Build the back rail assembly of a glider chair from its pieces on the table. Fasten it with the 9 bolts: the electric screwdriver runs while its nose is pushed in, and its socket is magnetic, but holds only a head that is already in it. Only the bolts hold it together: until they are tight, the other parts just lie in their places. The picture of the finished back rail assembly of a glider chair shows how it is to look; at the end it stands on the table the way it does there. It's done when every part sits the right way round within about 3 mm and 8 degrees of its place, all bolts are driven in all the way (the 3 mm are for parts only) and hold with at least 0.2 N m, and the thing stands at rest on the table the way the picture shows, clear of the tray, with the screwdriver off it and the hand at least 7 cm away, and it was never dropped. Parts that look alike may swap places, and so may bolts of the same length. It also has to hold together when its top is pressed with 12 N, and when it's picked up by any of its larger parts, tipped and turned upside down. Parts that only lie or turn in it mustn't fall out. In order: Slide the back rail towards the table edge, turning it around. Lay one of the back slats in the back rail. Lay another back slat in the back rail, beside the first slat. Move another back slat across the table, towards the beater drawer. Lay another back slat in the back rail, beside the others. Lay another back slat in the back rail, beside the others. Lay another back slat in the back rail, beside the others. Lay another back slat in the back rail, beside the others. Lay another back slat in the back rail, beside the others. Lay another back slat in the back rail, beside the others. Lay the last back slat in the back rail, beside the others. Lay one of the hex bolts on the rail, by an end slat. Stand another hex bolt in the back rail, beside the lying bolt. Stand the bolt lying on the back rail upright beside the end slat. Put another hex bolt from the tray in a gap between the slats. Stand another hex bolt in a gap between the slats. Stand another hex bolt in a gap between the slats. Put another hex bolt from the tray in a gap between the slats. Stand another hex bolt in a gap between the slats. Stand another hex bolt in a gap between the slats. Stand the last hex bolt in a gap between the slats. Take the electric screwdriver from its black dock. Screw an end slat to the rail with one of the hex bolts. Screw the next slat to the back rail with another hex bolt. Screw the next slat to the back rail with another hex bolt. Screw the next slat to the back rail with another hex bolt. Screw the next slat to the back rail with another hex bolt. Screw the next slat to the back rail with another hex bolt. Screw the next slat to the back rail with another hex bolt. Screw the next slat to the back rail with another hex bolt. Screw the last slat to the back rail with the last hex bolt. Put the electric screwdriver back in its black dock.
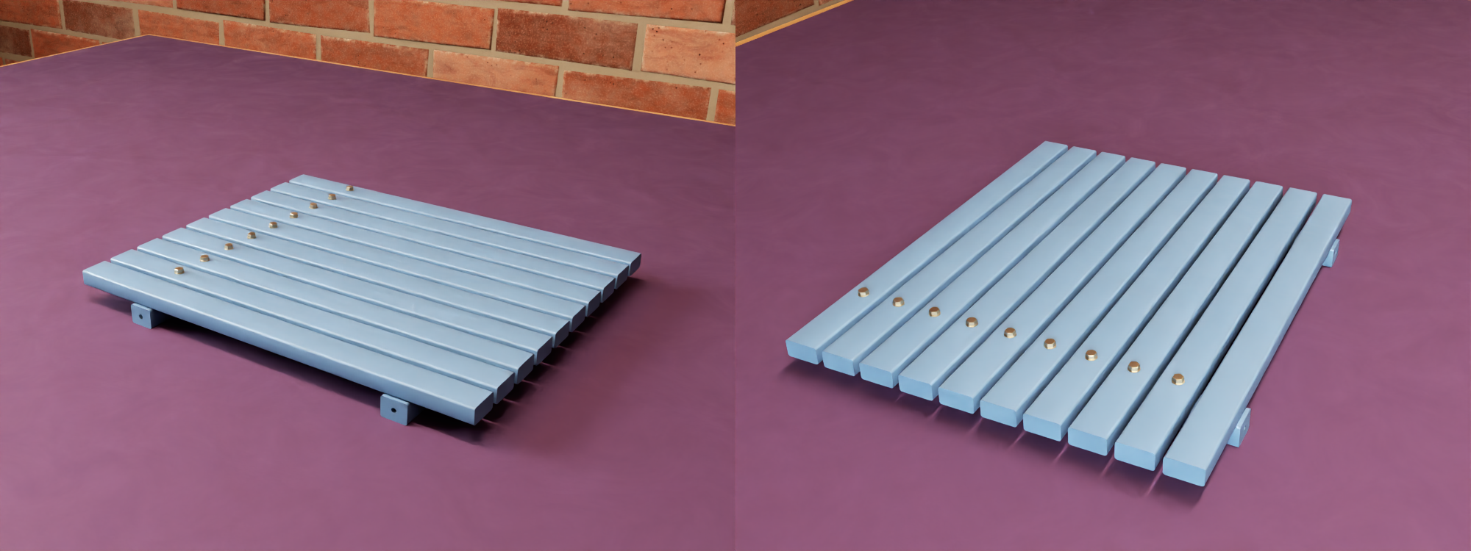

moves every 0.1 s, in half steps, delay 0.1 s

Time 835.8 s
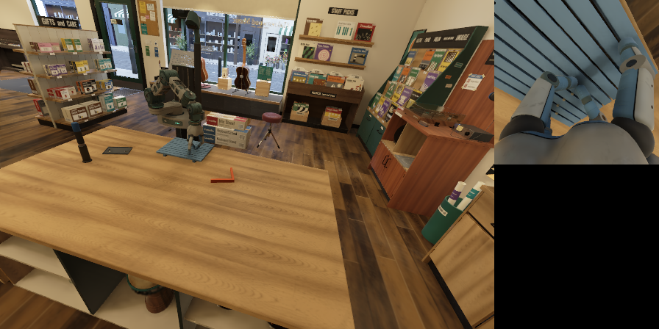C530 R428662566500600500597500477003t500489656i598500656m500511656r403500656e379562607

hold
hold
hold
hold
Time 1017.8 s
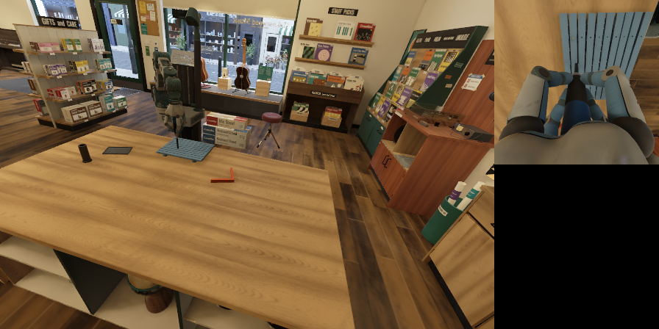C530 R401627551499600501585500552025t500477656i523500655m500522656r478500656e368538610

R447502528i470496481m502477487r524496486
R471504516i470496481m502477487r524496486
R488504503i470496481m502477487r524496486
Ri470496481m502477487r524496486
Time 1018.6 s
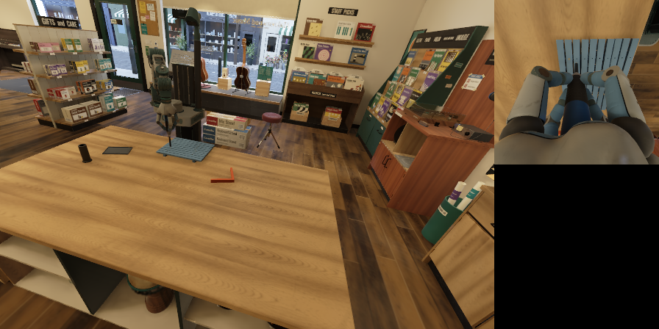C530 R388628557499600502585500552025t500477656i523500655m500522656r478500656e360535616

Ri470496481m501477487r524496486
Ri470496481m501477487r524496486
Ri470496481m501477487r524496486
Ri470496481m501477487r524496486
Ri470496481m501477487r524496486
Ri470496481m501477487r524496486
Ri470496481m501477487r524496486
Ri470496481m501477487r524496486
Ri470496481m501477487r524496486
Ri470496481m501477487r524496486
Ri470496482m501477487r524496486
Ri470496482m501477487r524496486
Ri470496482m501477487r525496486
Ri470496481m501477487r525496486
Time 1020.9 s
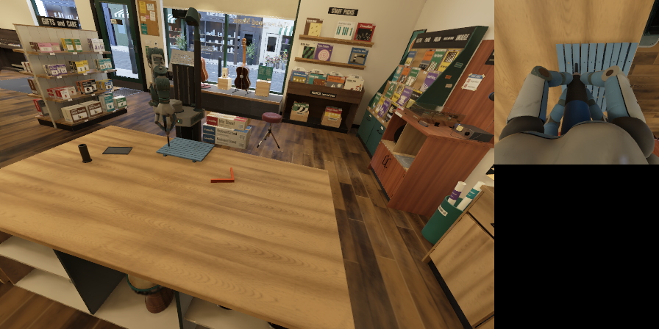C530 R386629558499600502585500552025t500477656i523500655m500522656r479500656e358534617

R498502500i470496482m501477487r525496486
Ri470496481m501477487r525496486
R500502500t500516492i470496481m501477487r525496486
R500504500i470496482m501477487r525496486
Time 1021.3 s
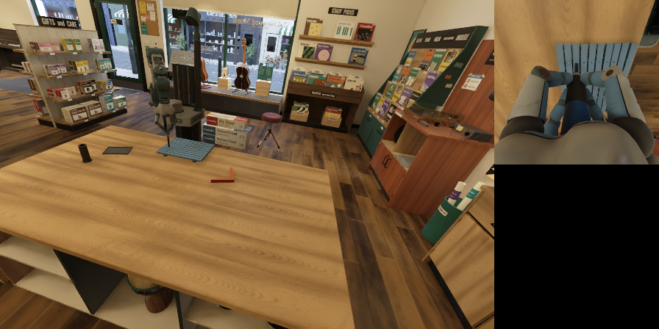C530 R386629558499600502585500552025t500477656i523500655m500522656r479500656e358535617

R500506500i470496482m501477487r525496486
Ri470496482m501477487r525496486
Ri470496481m501477486r525496485
Ri470496481m501477486r525496485
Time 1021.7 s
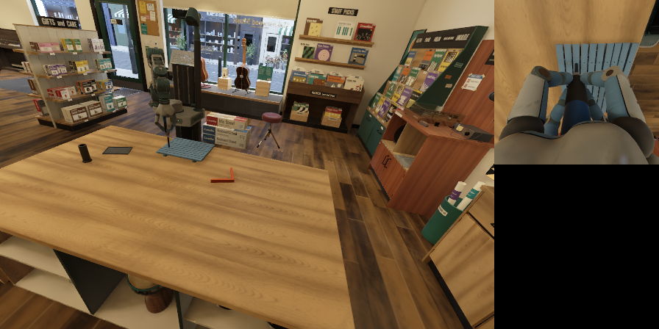C530 R386630558499600502585500552025t500477656i523500655m500522656r479500656e359535616

Ri471496482m501477487r525496486
Ri471496481m501477487r525496485
Ri471496481m501477487r525496485
Ri470496482m501477487r525496486
Ri471496482m501477487r525496486
Ri471496482m501477487r525496486
Ri471496482m501477487r525496486
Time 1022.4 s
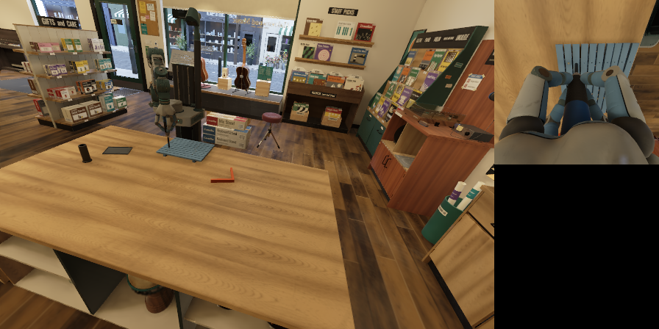C530 R386630558499600502585500552025t500477656i523500655m500522656r479500656e359535616

Ri471496482m501477487r525496486
Ri471496482m501477487r525496486
R500500500i471496482m501477487r525496486
R498504500i471496482m501477487r525496486
R498504500i471496482m501477487r525496486
R500504500i471496482m501477487r525496486
R500504500i471496482m501477487r525496486
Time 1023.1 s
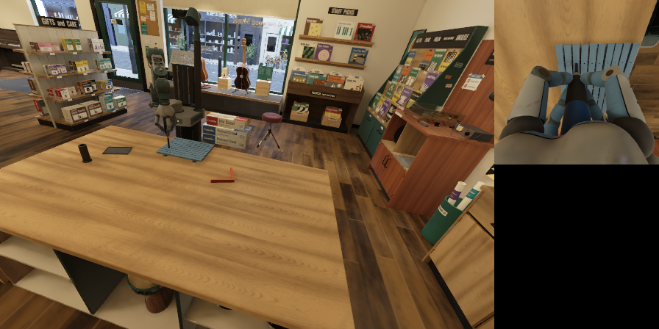C530 R386631558499600502585500552025t500477656i523500655m500522656r479500656e359535616

R500506500i471496482m501477487r525496486
R500506500i471496482m501477487r525496486
R500506500i471496482m501477487r525496486
R500506500i471496482m501477487r525496486
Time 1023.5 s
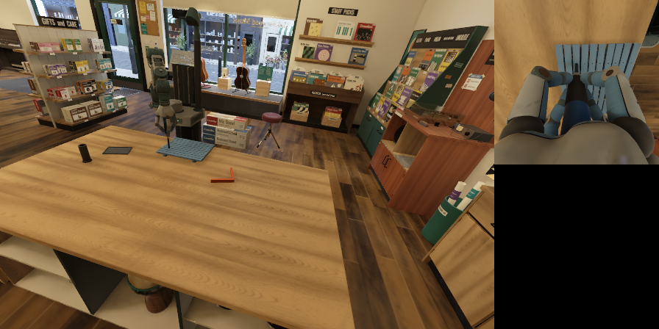C530 R386632558499600502585500552025t500477656i523500655m500522656r479500656e359535616

Ri471496481m501477487r525496485
R500506500i471496481m501477487r525496485
R500508502i471496481m501477487r525496485
Ri471496482m501477487r525496486
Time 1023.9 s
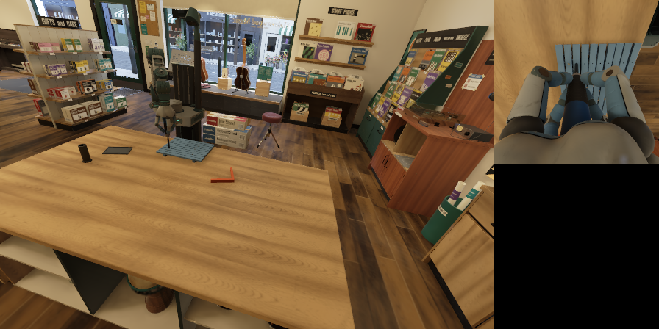C530 R386633558499600502585500552025t500477656i523500655m500522656r479500656e359535615

Ri471496481m501477487r525496485
R500506500i471496481m501477487r525496485
R500508500i471496481m501477487r525496485
Ri471496481m501477487r525496485
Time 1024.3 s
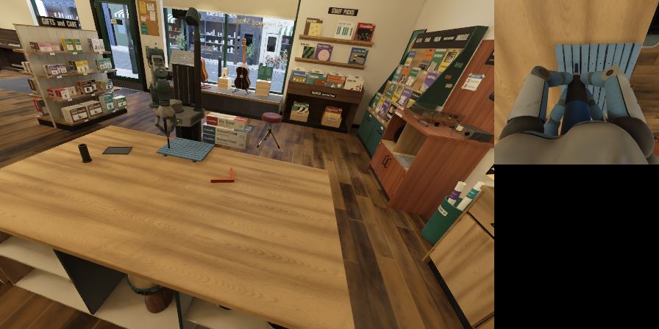C530 R386633558499600501585500552025t500477656i523500655m500522656r479500656e359535615

Ri471496482m501477487r525496486
Ri471496482m501477487r525496486
R498508500i471496481m501477487r525496485
Ri471496481m501477487r525496485
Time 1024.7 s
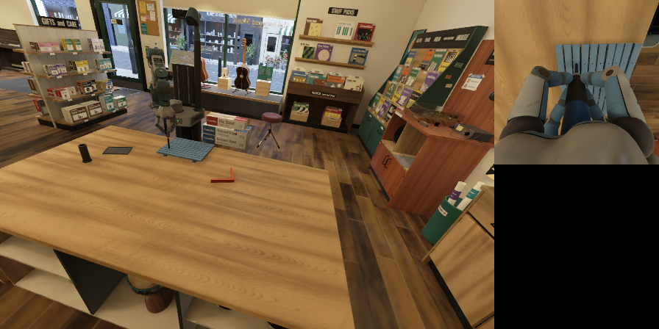C530 R386633558499600502585500552025t500477656i523500655m500522656r479500656e359535615

Ri471496482m501477487r525496485
R500508502i471496482m501477487r525496485
Ri471496482m501477487r525496485
Ri471496482m501477487r525496485
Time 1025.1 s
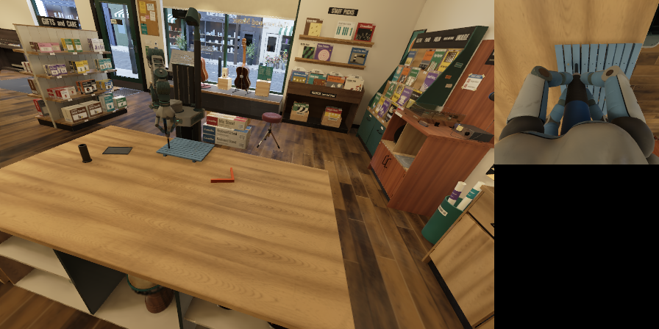C530 R386633558499600501585500552025t500477656i523500655m500522656r479500656e359535615

R500508500i471496482m501477487r525496485
Ri471496482m501477487r525496485
Ri471496482m501477487r525496485
Ri471496482m501477487r525496485
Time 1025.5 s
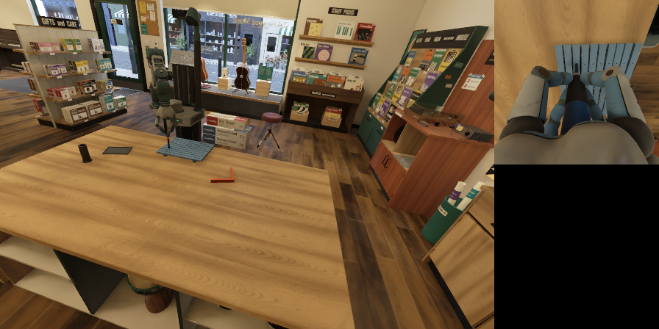C530 R386633558499600502585500552025t500477656i523500655m500522656r479500656e359535615

Ri471496482m501477487r525496485
Ri471496482m501477487r525496485
Ri471496482m501477487r525496485
Ri471496482m501477487r525496485
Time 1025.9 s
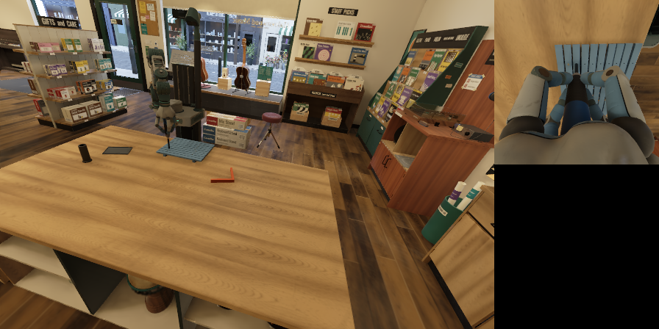C530 R386633558499600502585500552025t500477656i523500655m500522656r479500656e359535615

Ri471496482m501477487r525496485
Ri471496482m501477487r525496485
Ri471496482m501477487r525496485
Ri471496482m501477487r525496485
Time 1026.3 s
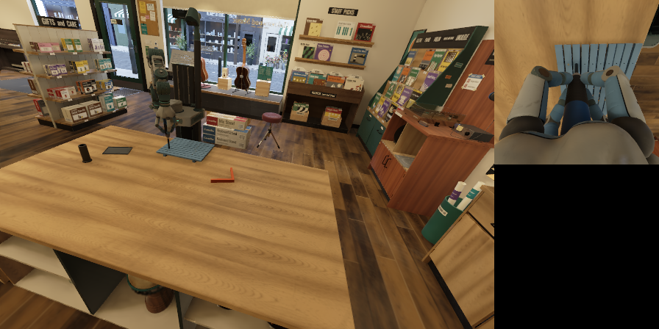C530 R386634558499600502585500552025t500477656i523500655m500522656r479500656e359535615

Ri471496482r525496485
Ri471496482r525496485
Ri471496482r525496485
Ri471496482r525496485
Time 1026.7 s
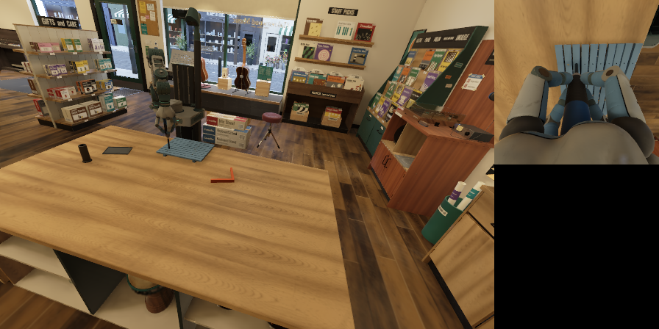C530 R386634558499600502585500552025t500477656i523500655m500522656r479500656e359535615

Ri471496482r525496485
Ri471496482r525496485
Ri471496482r525496485
Ri471496482r525496485
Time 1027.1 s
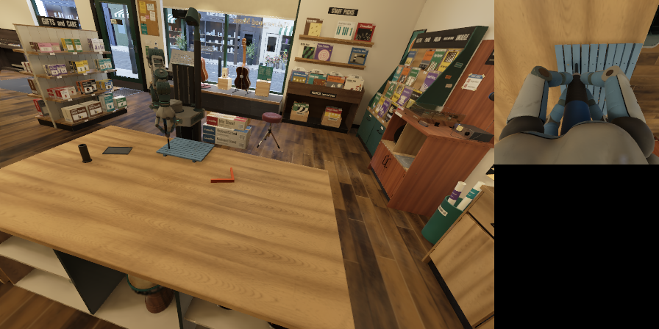C530 R386634558499600502585500552025t500477656i523500655m500522656r479500656e359535615

R500508500i471496482r525496485
Ri471496482r525496485
Ri471496482r525496485
R500508500i471496482r525496485
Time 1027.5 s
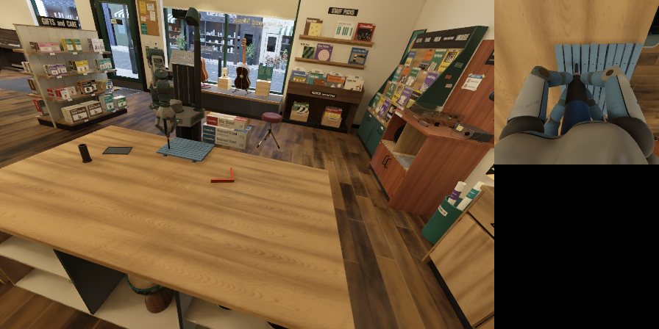C530 R386634558499600502585500552025t500477656i523500655m500522656r479500656e359535615

Ri471496482r525496485
Ri471496482r525496485
R500508500i471496482r525496485
Ri471496482r525496485
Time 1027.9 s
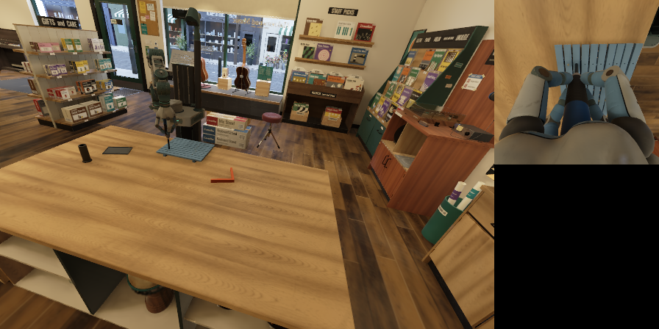C530 R386634558499600502585500552025t500477656i523500655m500522656r479500656e359535615

Ri471496482r525496485
R498508500i471496482r525496485
Ri471496482r525496485
R500508500i471496482r525496485
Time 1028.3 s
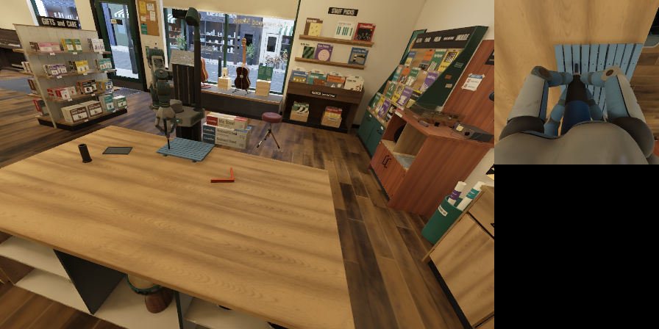C530 R386634558499600502585500552025t500477656i523500655m500522656r479500656e359535615

R500508500i471496482r525496485
Ri471496482r525496485
Ri471496482r525496485
R500508500i471496482r525496485
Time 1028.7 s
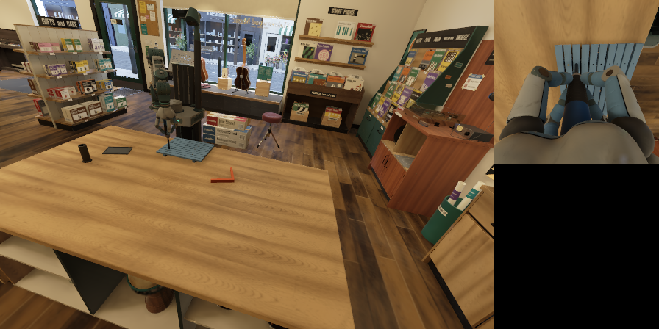C530 R386635558499600502585500553025t500477656i523500655m500522656r479500656e359535615

R500510500i471496482r525496485
Ri471496482r525496485
R498508500i471496482r525496485
Ri471496482r525496485
Ri471496482r525496485
Ri471496482r525496485
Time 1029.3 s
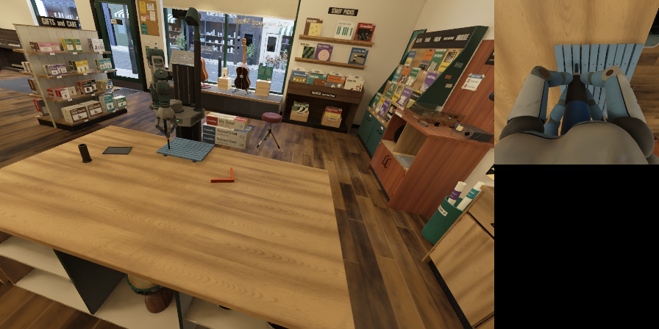C530 R386635558499600502585500552025t500477656i523500655m500522656r479500656e359535615

R500510500i471496482r525496485
Ri471496482r525496485
R500508500i471496482r525496485
Ri471496482r525496485
Ri471496482r525496485
Ri471496482r525496485
Ri471496482r525496485
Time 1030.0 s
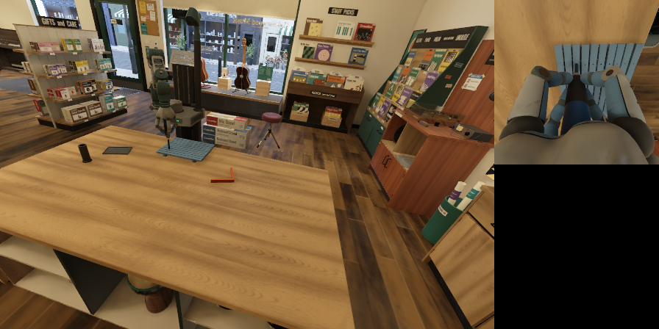C530 R386635558499600502585500552025t500477656i523500655m500522656r479500656e359536614

Ri471496482r525496485
R498510500i471496482r525496485
Ri471496482r525496485
Ri471496482r525496485
Ri471496482r525496485
Ri471496482r525496485
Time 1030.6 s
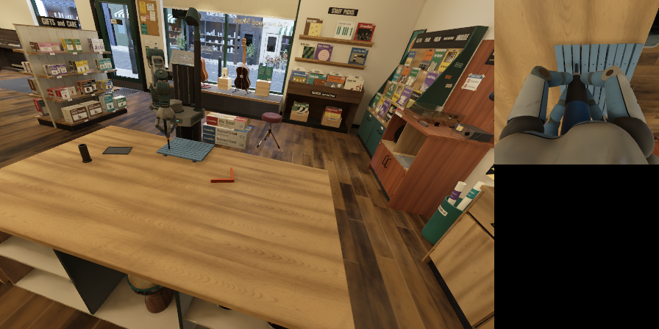C530 R386635558499600502585500552025t500477656i523500655m500522656r479500656e359535614

Ri471496482r525496485
Ri471496482r525496485
Ri471496482r525496485
Ri471496482r525496485
Ri471496482r525496485
Ri471496482r525496485
Ri471496482r525496485
Ri471496482r525496485
Ri471496482r525496485
Ri471496482r525496485
R500506500i471496482r525496485
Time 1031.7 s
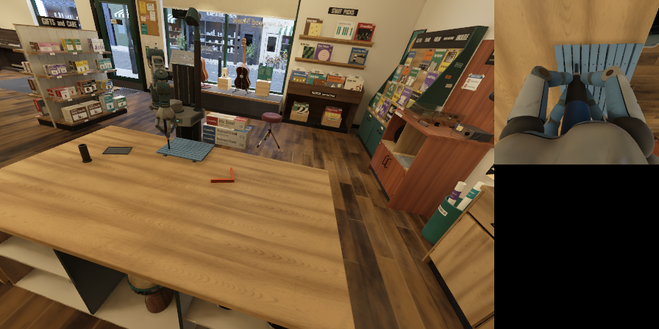C530 R386635558499600502585500552025t500477656i523500655m500522656r479500656e359535614

R500502500i471496482r525496485
R500498502i471496482r526496485
R500494502i471496482r526496485
R500494502i471496482r526496484
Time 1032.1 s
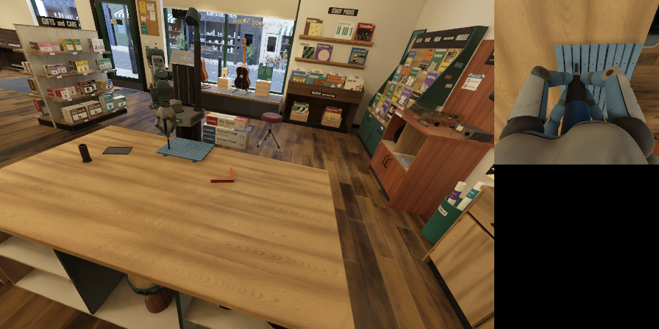C530 R386634558499600502585500552025t500477656i523500655m500522656r479500656e359535615

R500492500i471496482r526496484
R500488500i471496482r526496484
R500486500i471496482r526496484
Ri471496482r526496484
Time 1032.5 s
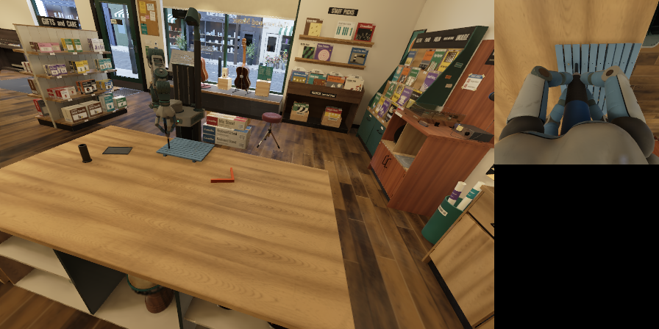C530 R386632558499600502585500552025t500477656i523500655m500522656r478500656e359535616

Ri472496482r526496484
Ri472496482r526496484
Ri472496482r526496484
Ri472496482r526496484
Ri472496482r526496484
Ri472496482r526496484
Ri472496482r526496484
Ri472496482r526496484
Ri472496482r526496484
Ri472496482r526496484
Ri472496482r526496484
Ri472496482r526496484
Ri472496482r526496484
Ri472496482r526496484
Ri472496482r526496484
Ri472496482r526496484
Ri472496482r526496484
Ri472496482r526496484
Ri472496482r526496484
Ri472496482r526496484
Ri472496482r526496484
Ri472496482r526496484
Ri472496482r526496484
Ri472496482r526496484
Ri472496482r526496484
Ri472496482r526496484
Ri472496483r526496484
Ri472496483r526496484
Ri472496483r526496484
Ri472496482r526496484
Ri472496483r526496484
Ri472496483r526496484
Ri472496483r526496484
Ri472496483r526496484
Ri472496483r526496484
Ri472496483r526496484
Ri472496483r526496484
Ri472496483r526496484
Ri472496483r526496484
Ri472496483r526496484
Ri472496483r526496484
Rt500517491i472496483r526496484
Ri472496483r526496484
Ri472496483r526496484
Ri472496483r526496484
Ri472496483m499477487r526496484
Ri472496483m499477487r526496484
Ri472496483m499477487r526496484
R502498501i472496483m499477487r526496484
R518498497i472496483m499477487r526496484
R541496492i472496483m499477487r526496484
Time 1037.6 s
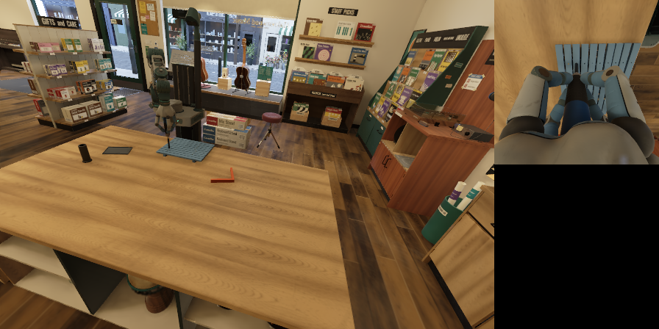C530 R386632558499600502585500552025t500477656i523500655m500522656r478500656e359535616

R568498483i472496483m499477487r526496484
R589498477i472496483m499477487r526496484
R597496475i472496483m499477487r526496484
R599494477i472496483m499477487r526496484
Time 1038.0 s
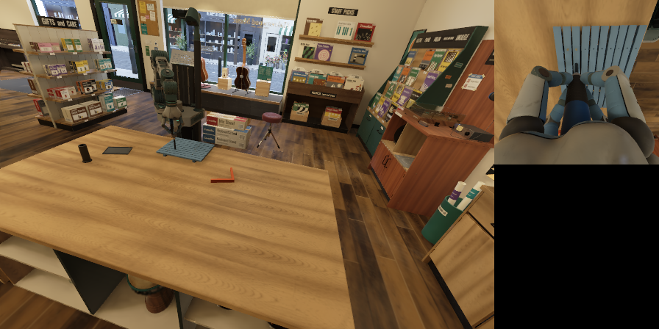C530 R399632555499600502585500552025t500477656i523500655m500522656r478500656e367537611

R597496477i472496483m499477487r526496484
R593496478i472496483m499477487r526496484
R576498483i472496483m499477487r526496484
R553498490i472496483m499477487r526496484
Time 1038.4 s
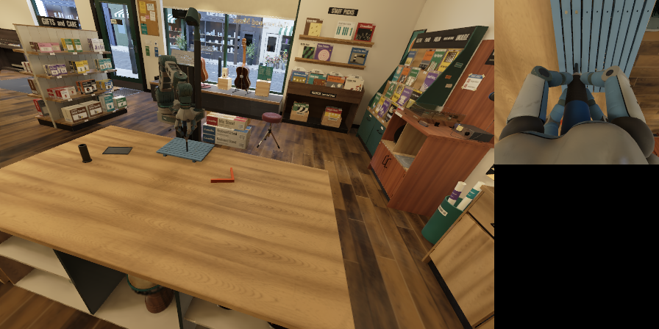C530 R422631549499600502585500552025t500477656i523500655m500522656r479500656e384544603

R526498495i472496483m499477487r526496484
R508498498i472496483m499477487r526496484
Ri472496483m499477487r526496484
Ri472496483m499477487r526496484
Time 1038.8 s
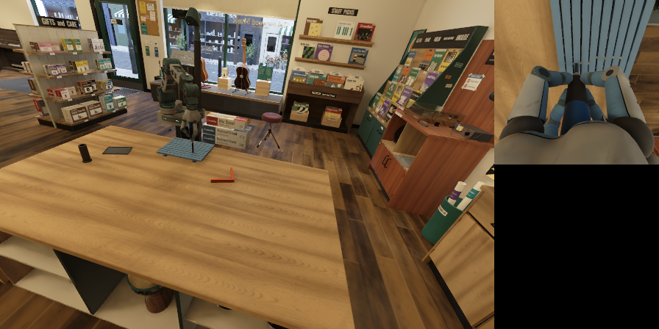C530 R427631548499600502585500552025t500477656i523500655m500522656r479500656e387545602

Ri472496483m499477487r526496484
Ri472496483m499477487r526496484
Ri472496483m499477487r526496484
Ri472496483m499477487r526496484
Ri472496483m499477487r526496484
Ri472496483m499477487r526496484
Ri472496483m499477487r526496484
Ri472496483m499477487r526496484
Ri472496483m499477487r526496484
Ri472496483m499477487r526496484
Ri472496483m499477487r526496484
Ri472496483m499477487r526496484
Ri472496483m499477487r526496484
Ri472496483m499477487r526496484
Ri472496483m499477487r526496484
Ri472496483m499477487r526496484
Ri472496483m499477487r526496484
Ri472496483m499477487r526496484
Ri472496483m499477487r526496484
Ri472496483m499477487r526496484
Ri472496483m499477487r526496484
Ri472496483m499477487r526496484
Ri472496483m499477487r526496484
Ri472496483m499477487r526496484
Ri472496483m499477487r527496484
R500498500i472496483m499477487r527496484
R499498494i472496483m499477487r527496484
R497500488i472496483m499477487r526496484
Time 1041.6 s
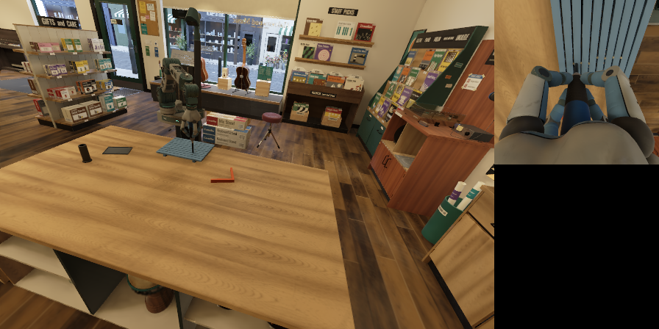C530 R427631548499600502585500552025t500477656i523500655m500522656r479500656e386545602

R497500488i472496483m499477487r527496484
R498502492i472496483m499477487r527496484
R499502496i472496483m499477487r527496484
R500502498i472496483m499477487r527496484
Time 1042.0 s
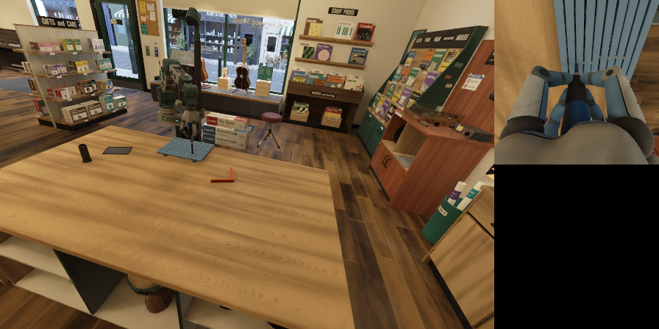C530 R427632546499600502585500552025t500477656i523500655m500522656r479500656e387546601

R500502500i472496483m499477487r527496483
R499502502i472496483m499477487r527496483
R499502502i472496483m499477487r527496484
R498504500i472496483m499477487r527496484
